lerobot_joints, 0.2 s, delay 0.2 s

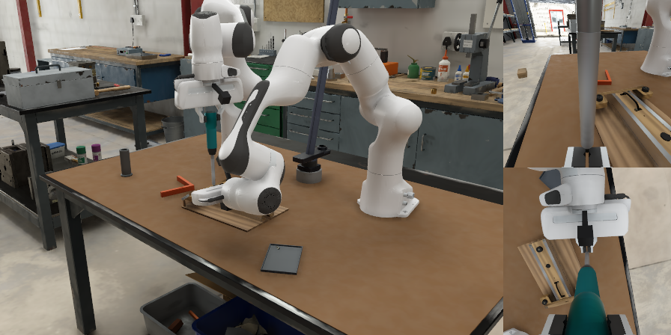R joints 35 19 7 90 -1 70 -33, 560 79 364, 1 4 -100, 97 -26 0, 34. L joints 28 35 -21 117 89 91 30, 563 93 148, -20 -96 -20, -98 21 0, 3. Camera 1456 1134 686, -67 -67 -33, -70 71 -1
{"right_j1.pos": 34.9, "right_j2.pos": 18.6, "right_j3.pos": 7.1, "right_j4.pos": 89.5, "right_j5.pos": -1.0, "right_j6.pos": 69.8, "right_j7.pos": -33.1, "right_grip.pos": 43, "left_j1.pos": 28.1, "left_j2.pos": 34.7, "left_j3.pos": -21.4, "left_j4.pos": 117.1, "left_j5.pos": 88.7, "left_j6.pos": 91.0, "left_j7.pos": 29.9, "left_grip.pos": 3}

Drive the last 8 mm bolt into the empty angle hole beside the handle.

{"right_j1.pos": 34.8, "right_j2.pos": 18.5, "right_j3.pos": 7.1, "right_j4.pos": 89.7, "right_j5.pos": -0.9, "right_j6.pos": 69.6, "right_j7.pos": -33.2, "right_grip.pos": 0, "left_j1.pos": 22.7, "left_j2.pos": 40.5, "left_j3.pos": -17.7, "left_j4.pos": 113.3, "left_j5.pos": 91.3, "left_j6.pos": 101.7, "left_j7.pos": 26.8, "left_grip.pos": 7}
